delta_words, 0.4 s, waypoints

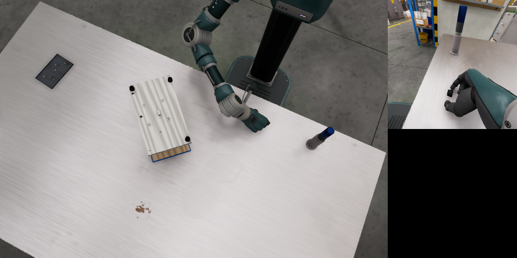R 292 1294 465, 30 89 35, 75 0 -66, 18, tips 15 24 124, 15 70 125, 7 43 74, -10 40 66, -21 39 60. Base. Camera 1310, 1 95 31, 100 -1 0

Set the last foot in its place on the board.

R right 5 away 2 tipnear 19 ccw 1 tipleft 15 open 2t500499500i500500500m500500500l500500499 B500500500
